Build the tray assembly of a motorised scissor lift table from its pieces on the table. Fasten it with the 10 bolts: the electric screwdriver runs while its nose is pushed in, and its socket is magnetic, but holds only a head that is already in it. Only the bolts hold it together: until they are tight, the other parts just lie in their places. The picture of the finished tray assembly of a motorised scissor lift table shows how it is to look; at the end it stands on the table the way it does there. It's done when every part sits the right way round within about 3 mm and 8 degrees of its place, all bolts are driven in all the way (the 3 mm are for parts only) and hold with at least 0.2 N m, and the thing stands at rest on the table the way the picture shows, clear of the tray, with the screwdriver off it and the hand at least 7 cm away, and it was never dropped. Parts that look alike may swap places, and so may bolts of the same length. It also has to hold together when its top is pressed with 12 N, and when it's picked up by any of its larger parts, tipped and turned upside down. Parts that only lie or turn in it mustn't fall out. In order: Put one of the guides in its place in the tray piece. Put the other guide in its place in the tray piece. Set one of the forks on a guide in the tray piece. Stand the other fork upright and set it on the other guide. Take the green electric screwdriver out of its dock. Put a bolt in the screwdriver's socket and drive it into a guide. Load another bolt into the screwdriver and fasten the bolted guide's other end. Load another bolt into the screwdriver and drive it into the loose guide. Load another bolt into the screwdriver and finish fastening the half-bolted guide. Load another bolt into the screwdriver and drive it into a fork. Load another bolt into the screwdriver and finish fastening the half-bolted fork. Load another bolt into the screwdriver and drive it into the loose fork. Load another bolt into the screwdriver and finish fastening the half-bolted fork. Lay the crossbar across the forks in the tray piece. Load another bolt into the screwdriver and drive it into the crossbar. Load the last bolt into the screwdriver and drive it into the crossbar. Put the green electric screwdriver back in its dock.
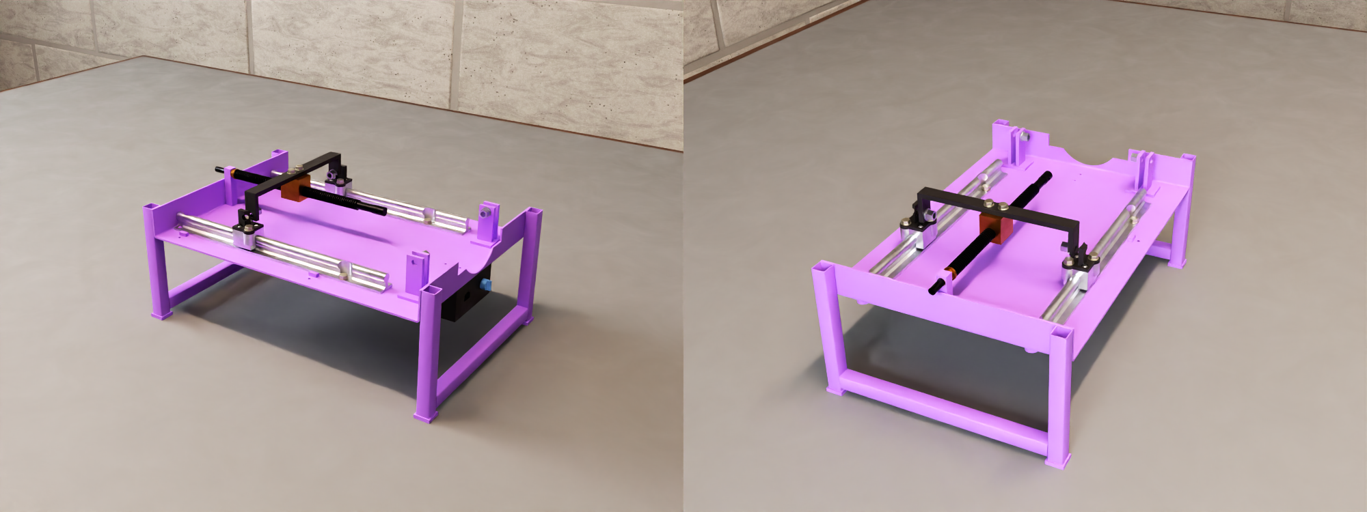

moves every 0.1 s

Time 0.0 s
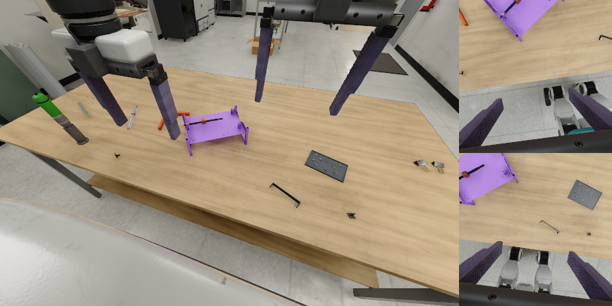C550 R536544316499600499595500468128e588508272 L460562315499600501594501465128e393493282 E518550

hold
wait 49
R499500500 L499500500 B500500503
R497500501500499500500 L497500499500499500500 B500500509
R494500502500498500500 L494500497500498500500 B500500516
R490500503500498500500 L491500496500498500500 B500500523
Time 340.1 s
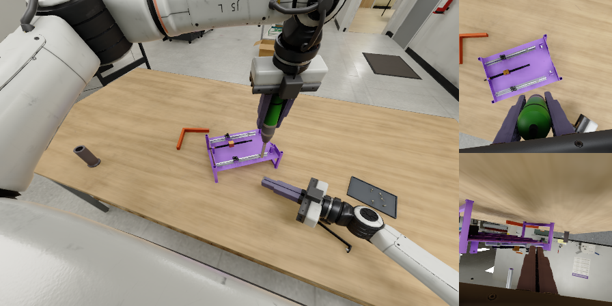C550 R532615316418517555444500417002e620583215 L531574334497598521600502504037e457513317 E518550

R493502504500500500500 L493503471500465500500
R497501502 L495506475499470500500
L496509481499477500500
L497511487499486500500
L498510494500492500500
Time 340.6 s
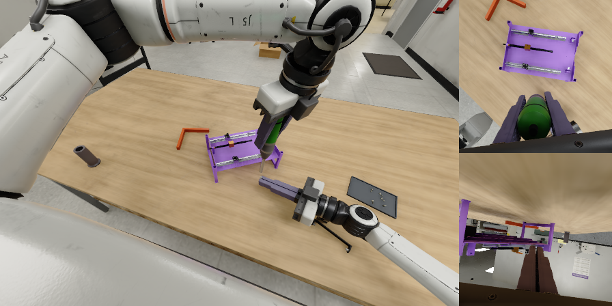C550 R530616317418517555444500417002e619584216 L528579322487598517585502552037e461512316 E518550

L499507498
L500504499
Le500497499
hold
hold
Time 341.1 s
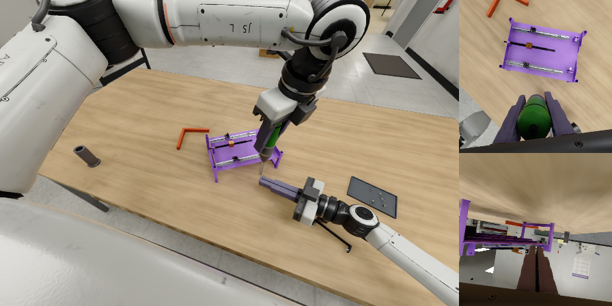C550 R530616317418517555444500417002e619584216 L528581322487598517584502554037e461512316 E518550

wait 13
L500499499
L501500497
L502501496
L502502496
L502502497
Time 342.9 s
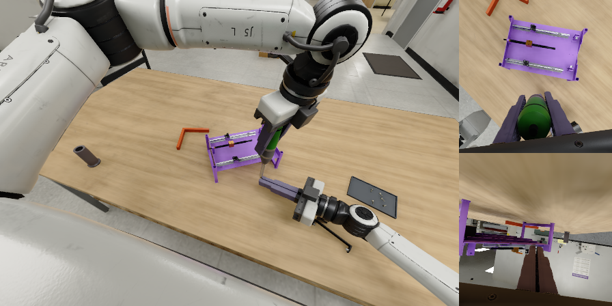C550 R530616317418517555444500417002e619584216 L529582320487598517584502554037e462513316 E518550

L501502498
L500501499
L500500500500501500500
L501500500500506500500
L502500500500512500500
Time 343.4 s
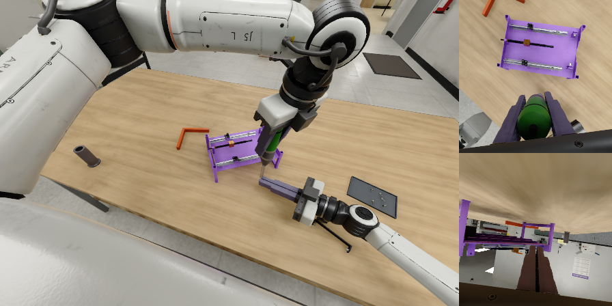C550 R530616317418517555444500417002e619584216 L529583320487598517586502550037e462513317 E518550

L502500501500519500500
L502499501500524500500
L502499500500526500500
L502499500500526500500
L502499500500526500500
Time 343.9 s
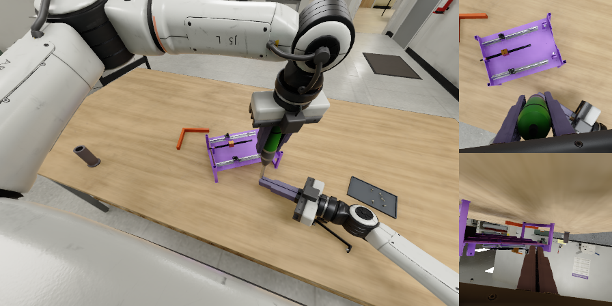C550 R530616317418517555444500417002e619584216 L530583320497598521600502503037e457515318 E518550

R500499500 L502499500500526500500
L502499500500527500500
L502498500499527500500
L502499499500526500500
L503499498500526501500
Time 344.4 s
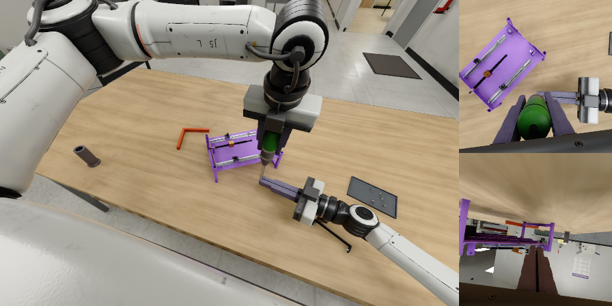C550 R530616317418517555444500417001e619584216 L532583320508598520589502454037e451518319 E518550

L503498498500526501500
L502498499500525500500
L501499498500520500500
L500498499500514500500
L500498499500507500500
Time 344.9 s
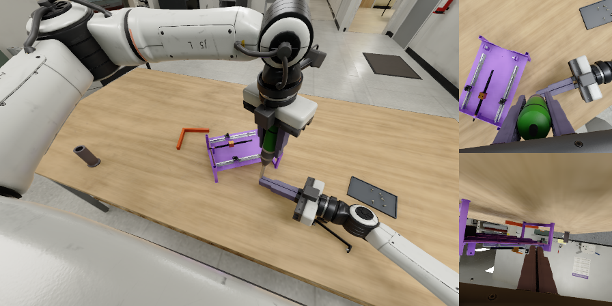C550 R530616317418517555444500417001e619584216 L533583319515598516567502425037e448520320 E518550

L500498500500502500500
hold
hold
hold
hold
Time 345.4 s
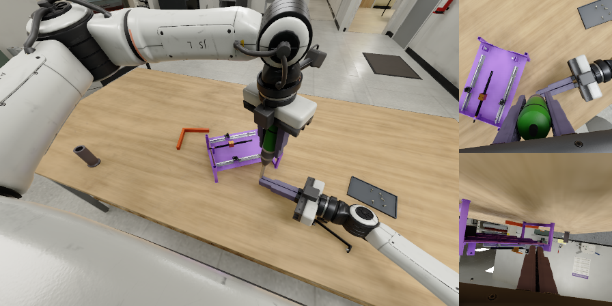C550 R530616317418517555444500417002e619584216 L533583319515598515565502424037e448521320 E518550

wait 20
R500501500500500500514
hold
hold
hold
R500499499
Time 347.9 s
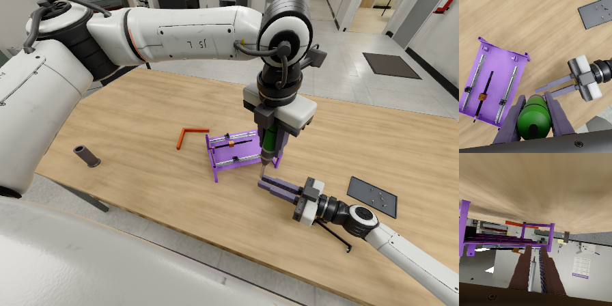C550 R530616317418517555444500417016e619584216 L533583319515598515565502424037e448520320 E518550

R503498498 L499496499
R507497496 L499493499
R514496494500500498500 L498487502e498491498
R521496493500499495500 L496482507500499500500
R530497494501498489500 L491480514500496500500
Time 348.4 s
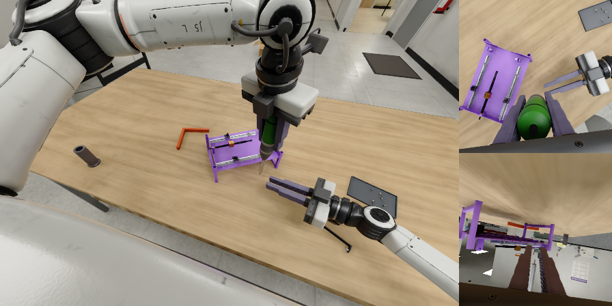C550 R538614314419522555445504417016e623580213 L531577321515598516566502425037e447517320 E518550

R538499496502496484500 L485481523500494500500
R543503499504494479500 L480484532500493500500
R545507502506491474492 L477488539500491500500
R544508502509488471500 L475490542500490500500
R542507501512485471500 L475491543501490500500
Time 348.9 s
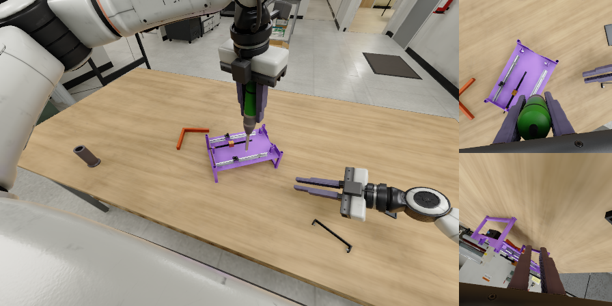C550 R562617314428552547468536412016e631564213 L519570341512598517577501437037e438516319 E518550

R538506500513481472500 L474491543501490500500
R536504500514479473500 L474491542500490500500
R533503501515477474500 L475492541500490500500
R531504501515475474500 L476495539501490501500
R529504499515473475500 L480503533501492501500
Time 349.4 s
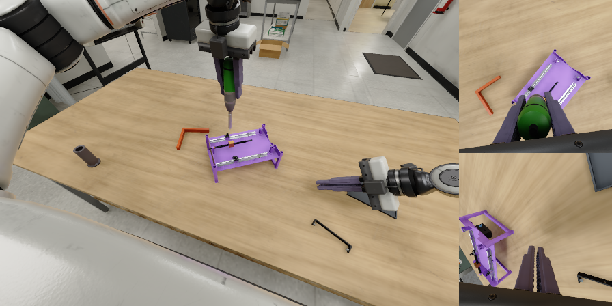C550 R580619313443574536531560427006e633558216 L506567364508598519588502452037e434517318 E518550

R528503499514471477500 L485511526501494500500
R528503499513470478500 L490518516501496500500
R526503499513468479500e500493509 L495522507
R525502500513467480500 L498519502500499500500
R525501500512466480500 L499512500
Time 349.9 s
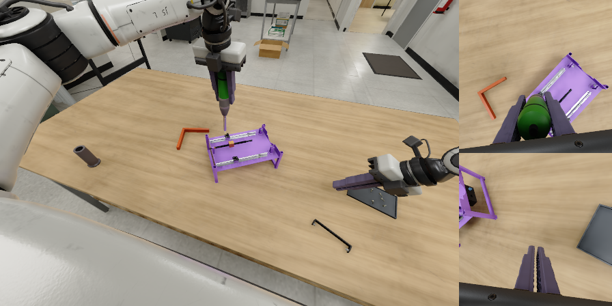C550 R596621313457586526585549478006e633556221 L502578370507598520590502457037e433522319 E518550

R524501500511465481500 L500506499
R523501500510464482500 L501502499
R523501500509463484500 L500500499
R522501500508462485500 L500499499
R521501500508462485500
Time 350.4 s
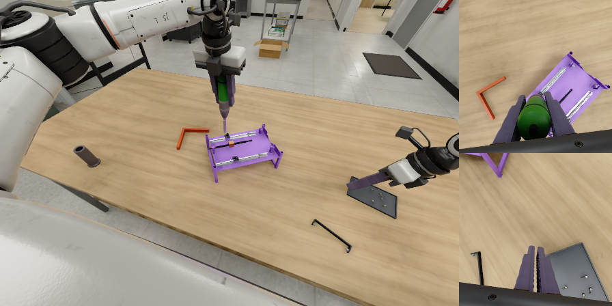C550 R609622313471594516585518549006e632555226 L502580370507598520590502457037e432523319 E518550

R520501500507461486500e499494509
R520502499506460487500 Le500496499
R520502499505460487500
R519502499504460488500
R518501500503460489500
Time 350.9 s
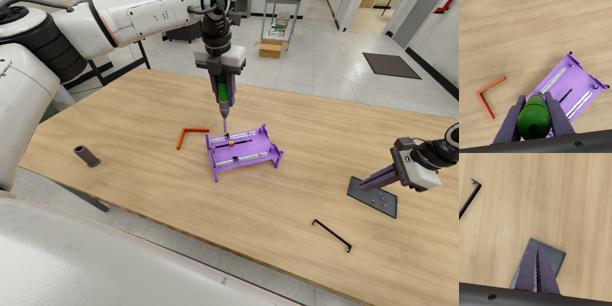C550 R619622313483598509536497593006e631552232 L502579370507598520590502457037e432522319 E518550

R519501501502459490500
R519501501502458491500
R518501500501458492500
R517501500500459492500e497494509
R516503500499463493500
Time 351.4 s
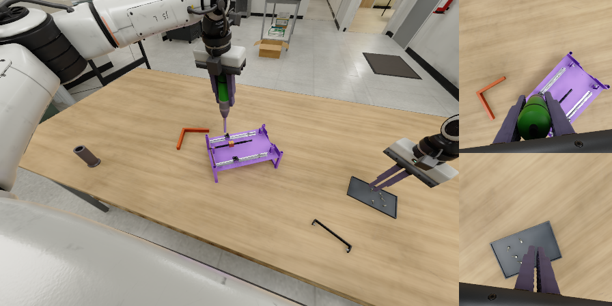C550 R630623314496600502451496587006e629551237 L502580370507598520590502457037e432522319 E518550

R514505500499469495500
R509509500500478496500
R506511500500486497500
R502510500500493499500
R501507500500498500500
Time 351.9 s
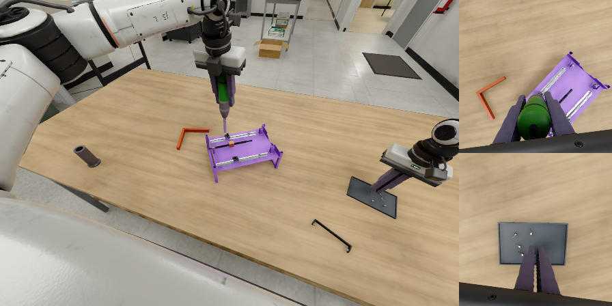C550 R633628314501600501427500568006e627552239 L502580370507598520590502457037e432522319 E518550

R500504500
hold
hold
hold
hold
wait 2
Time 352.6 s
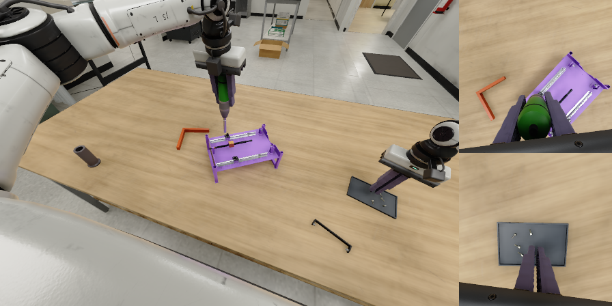C550 R633629314501600501427500568006e627552239 L502580370507598520590502457037e432522319 E518550

hold
hold
hold
hold
hold
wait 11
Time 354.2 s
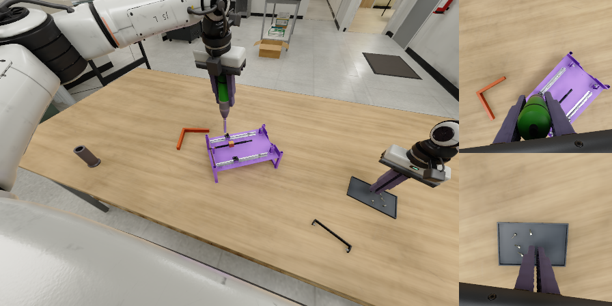C550 R633629314501600501427500569006e627552239 L502580370507598520590502457037e432522319 E518550

hold
hold
hold
hold
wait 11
R500502500500499500500 L500499499
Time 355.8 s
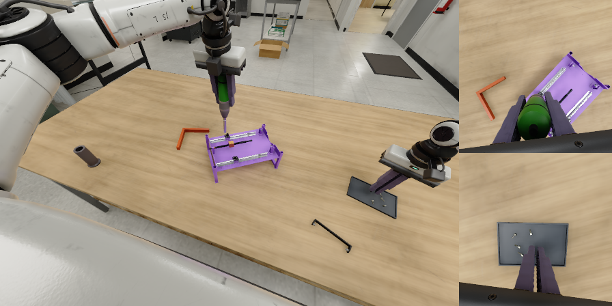C550 R633629314501600501427500569006e627552239 L502580370507598520590502457037e432522319 E518550

R501504500500498500500
R501506499500498500500 L500500499
R501508499500497500500 L500501499
R501509500 L500501500
R500507500500499500500 L500501500
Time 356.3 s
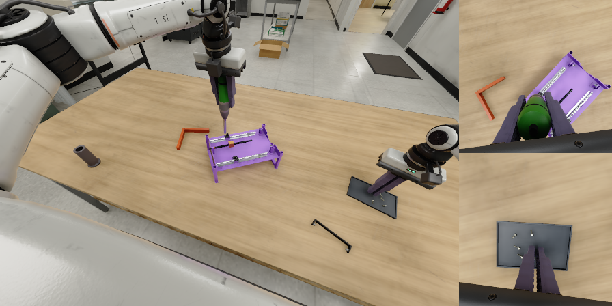C550 R633632314501600500424500566006e626554240 L502580370507598520590502457037e432522319 E518550

R500505500 L501502500
R500504500 L500503500
R500503500 L500502500
R500502499500500500495 L500501500
L500500500
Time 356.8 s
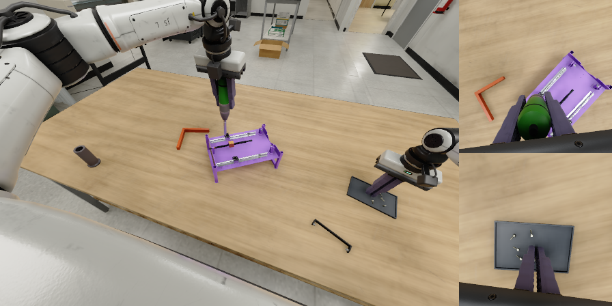C550 R633635314501600501424500565006e626554240 L502582370507598520590502457037e432523319 E518550

hold
hold
R500500500 L499500500
L499500499
hold
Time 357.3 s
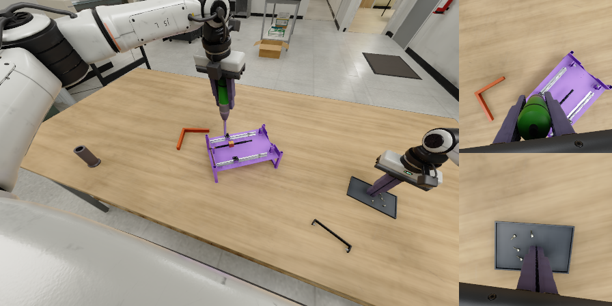C550 R633635314501600501424500565002e626554240 L502582370508598520590502457037e432523319 E518550

hold
L500500499
L501501499
hold
L501501500
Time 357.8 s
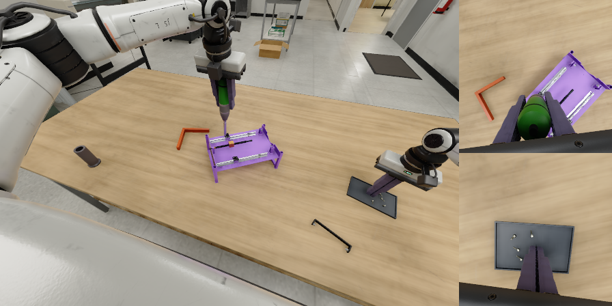C550 R633635314501600500424500565002e626554240 L502582370507598520590502457037e432523320 E518550

L501501501
hold
L500501501
L499501500
hold
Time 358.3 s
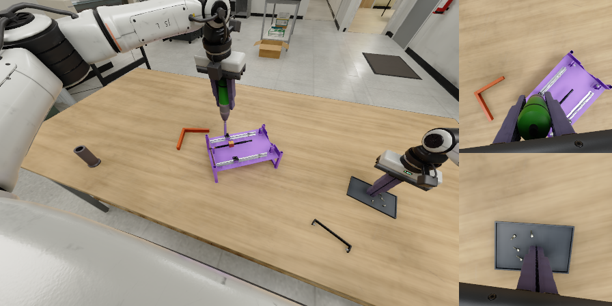C550 R633635314501600501424500565002e626554240 L502583370507598520590502457037e432523320 E518550

hold
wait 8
R500499500
R500496500 L499502500
R499491501501502500500 L499503500
R495486501501508502500 L499505500
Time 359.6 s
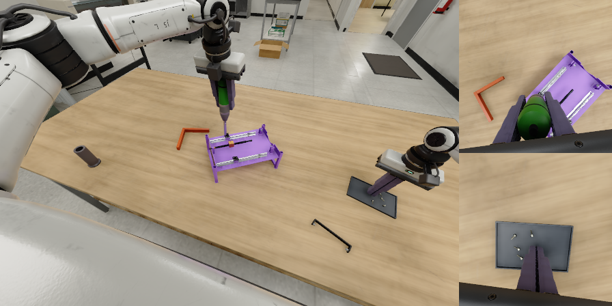C550 R633633314501600501425500566002e627554240 L502583370508598520590502457037e431523320 E518550

R490483500501515504500 L500507501
R484480501502523507500
R481478501502531510500e507493488 L500505501
R478479500502536512500
R476481500501538513500
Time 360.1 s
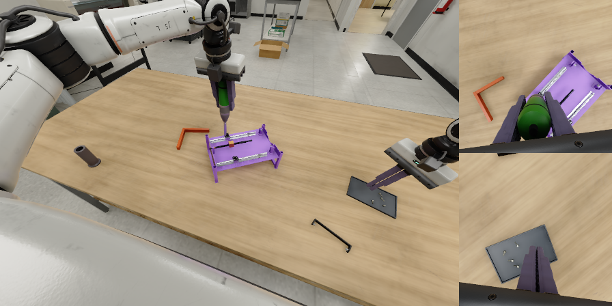C550 R625621314488599508466488593002e630551234 L502584370508598520590502457037e432524320 E518550

R474483501499538515500
R474484502498538516500
R472487501496538516500
R471491501494538517500e504499487 L500505501
R470495501493537519500
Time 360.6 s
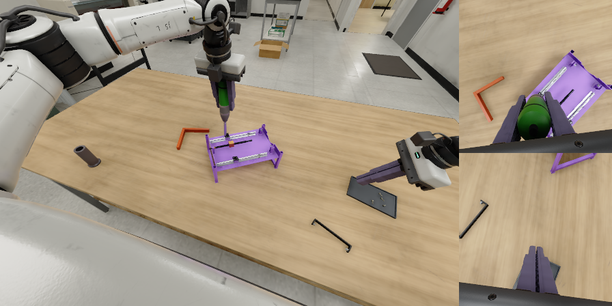C550 R610614314470593519540494591002e633551226 L502584370507598520590502457037e432524320 E518550

R470497501492536520500 L500505500
R469499500491535520500
R469499500490534521500
R468499500488533522500
R468498500487532523500 L500506501
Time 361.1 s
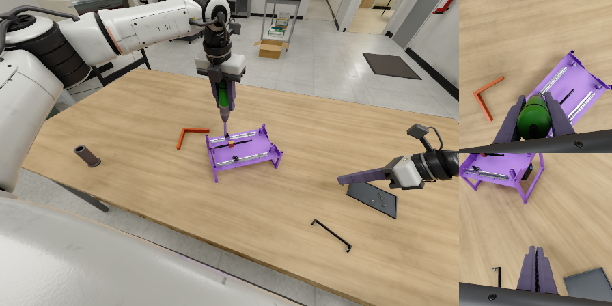C550 R592613314452582530583533545002e634554219 L502584370507598520590502457037e432524320 E518550

R468498500486531523500e501501491
R469498499484530524500
R468498499483529525500
R468498500482527526500
R469498500481526526500 L500506500
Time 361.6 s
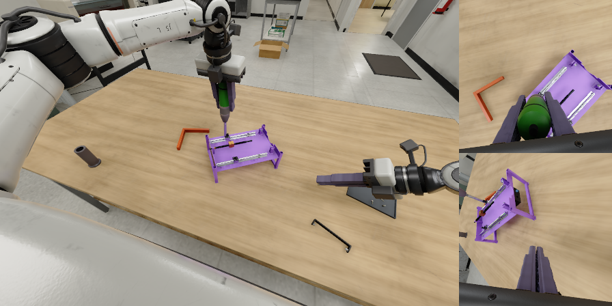C550 R574612314436566539566573482002e634556215 L502585370507598520590502457037e432524320 E518550

R469497500481525527500
R470497499480523527500 L499506500
R470498499479521528500
R469499499478520529500e498508500
R470501499477519529500
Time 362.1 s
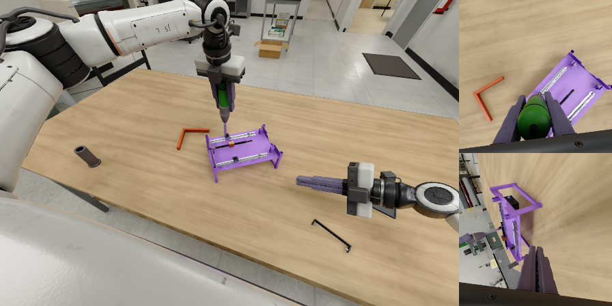C550 R559610313426548547512578438002e633561213 L502585370508598520590502457037e431524320 E518550

R472503500476517529500
R472506500476515529500
R473508500476513529500
R474508500477511528500e484533497
R475508502480509524500e481536496
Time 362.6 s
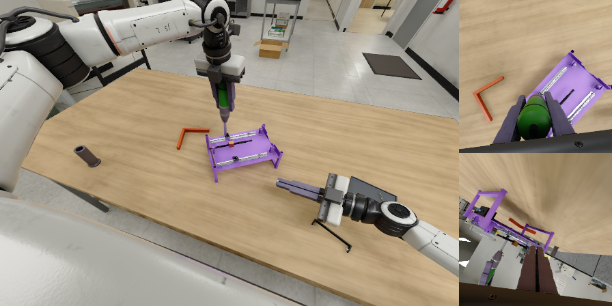C550 R543612313419527552456532416002e627573214 L502584370508598520590502457037e431524320 E518550

R476507504484507519500
R480506507490504512500e484522504
R484505508495502507500
R488504507
R492502505e495506503
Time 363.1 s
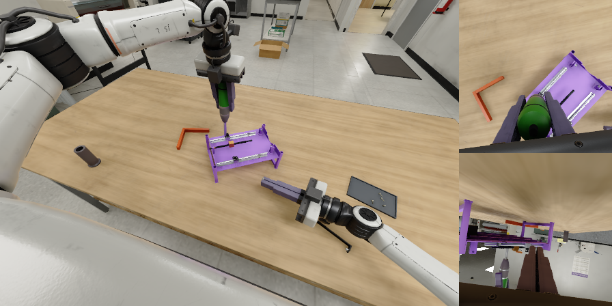C550 R532616316418516555444500417002e619584215 L502585370508598520591502458037e431524320 E518550

hold
hold
hold
hold
L500501501
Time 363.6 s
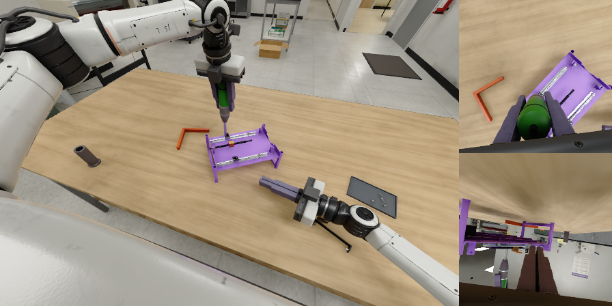C550 R531616317418517555444500417002e619585216 L502584370508598520590502457037e431524320 E518550

L500498501
L500497500
L500498500
L500498500
L500499500
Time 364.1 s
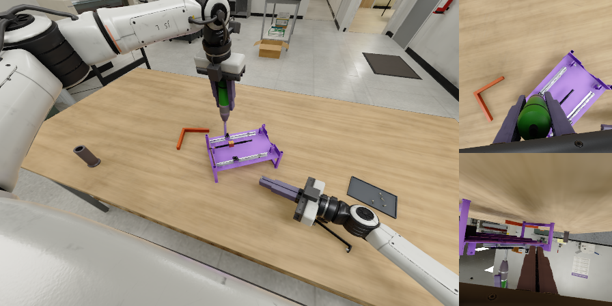C550 R531616317418517555444500417002e619585215 L502583370508598520590502457037e432523319 E518550

L499501500
L499503500
L499505501
L500506501
hold
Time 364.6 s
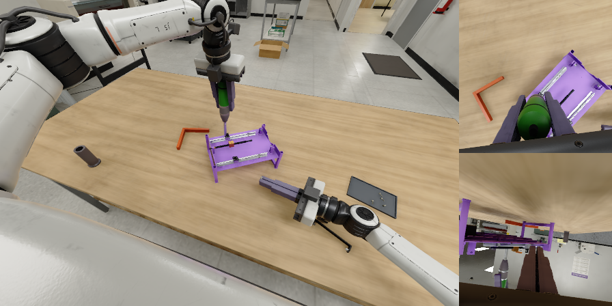C550 R531616317418517555444501417002e619585216 L502584370508598520591501458037e432524320 E518550

hold
hold
hold
hold
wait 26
L499502501500499500500
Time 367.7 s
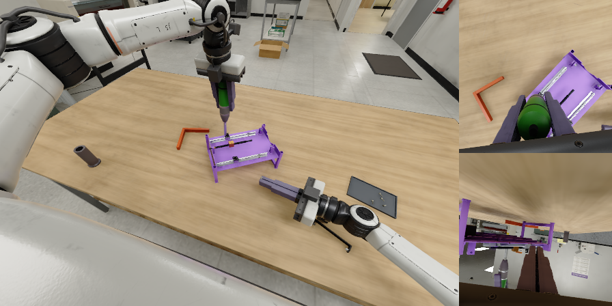C550 R531616317418517555444501417002e619585216 L502584370508598520590502457037e432524320 E518550

L499500500500498500500
L500494500500497500500
L500487500500497501500
L501476499500496501500
L502466496500495500500
